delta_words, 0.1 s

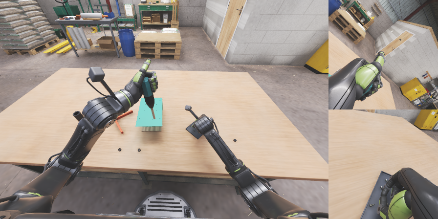R 192 579 413, -23 94 25, 75 0 66, 0, tips 18 39 106, 19 51 107, 7 44 67, -10 41 60, -21 41 54. L 0 213 343, 97 0 24, 24 -1 -97, 0, tips 54 -100 78, 22 -36 69, 5 -36 73, -11 -36 74, -28 -44 78. Base. Head 2 47. Camera 1366, 0 73 68, 100 0 0

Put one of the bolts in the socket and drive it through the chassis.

R left 1 up 4 near 6 cw 3 open 3t500494501i499509501m500500505r500499505l501499503 L up 1 tipaway 0t501500500i500498494m500497494r500499496l500500499 B500500500
